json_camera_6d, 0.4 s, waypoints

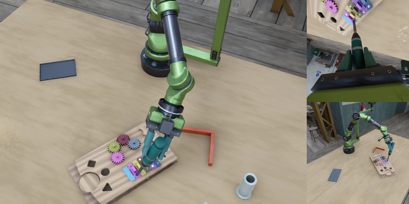R -1 140 930, -33 90 27, 94 29 18, 37. Camera 993, 0 -63 -78
{"arm": {"position": [-0.001, 0.140, 0.930], "rotation": [-0.080, -0.314, 0.946, 0.939, 0.294, 0.177], "gripper": 0.037}}

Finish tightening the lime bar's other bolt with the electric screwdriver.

{"arm": {"position": [0.012, 0.146, 0.933], "rotation": [-0.123, -0.333, 0.935, 0.911, 0.335, 0.240], "gripper": 0.000}}
